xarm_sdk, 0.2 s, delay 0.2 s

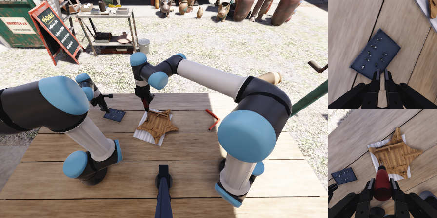R 420 109 250, 0 0 -100, -57 -82 0, 35. L 464 418 82, -15 -21 -97, -91 -36 22, 8. Camera -87 -1 855, 59 0 -81, -1 -100 0
right.set_servo_cartesian([419.5, 109.0, 249.8, -179.9, 0.3, -35.1])
right.set_gripper_position(344)
left.set_servo_cartesian([463.8, 417.7, 82.3, 167.2, -8.0, -66.8])
left.set_gripper_position(80)

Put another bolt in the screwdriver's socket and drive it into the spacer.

right.set_servo_cartesian([419.5, 108.8, 250.8, -179.9, 0.3, -35.0])
right.set_gripper_position(0)
left.set_servo_cartesian([462.9, 422.9, 65.1, 177.5, -1.0, -58.1])
left.set_gripper_position(90)
